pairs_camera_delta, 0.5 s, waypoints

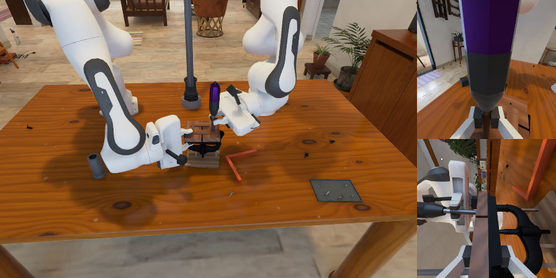R -68 -4 858, 89 -28 37, -1 78 63, 34. L 21 -68 830, -90 34 -27, -43 -63 64, 10. Camera 669, 1 -78 -63

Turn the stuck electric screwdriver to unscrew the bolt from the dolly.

R: position x=+0 y=+0 z=+0 rotation rx=-0.6 ry=+0.0 rz=+0.1 grip=-34 | L: position x=-1 y=-1 z=+1 rotation rx=+0.4 ry=-1.9 rz=-1.3 grip=+17
